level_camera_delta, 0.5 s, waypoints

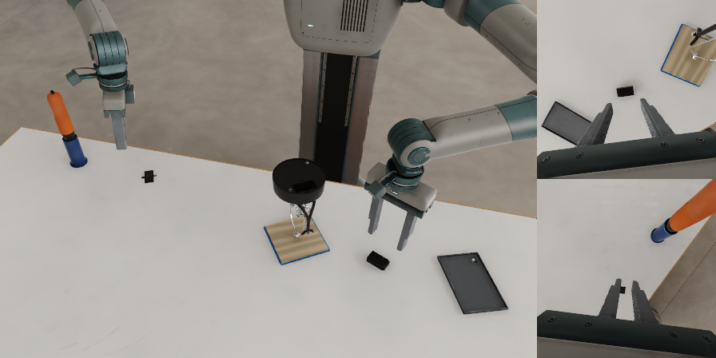R -384 746 945, -11 99 0, -20 -2 98, 23. L 255 786 659, 0 100 0, -76 0 65, 61. Base. Camera 1626, 0 68 73, 100 1 0

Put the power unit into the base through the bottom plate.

R530546489500498487495 L500500500
